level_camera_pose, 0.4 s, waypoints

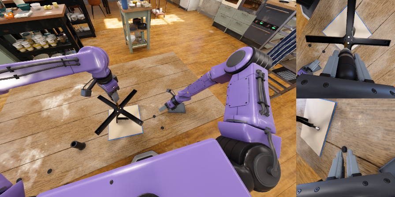R 101 678 357, -64 76 -9, 53 52 67, 12. L -174 404 284, 0 100 1, -77 -1 64, 35. Base. Camera 751, 0 83 56, 100 0 0
R525669339436576491553552567012 L457601321500600501423499564035 B500500500

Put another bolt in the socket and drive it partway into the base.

R535672343453588492578546543015 L456601321500600501423499564025 B500500501
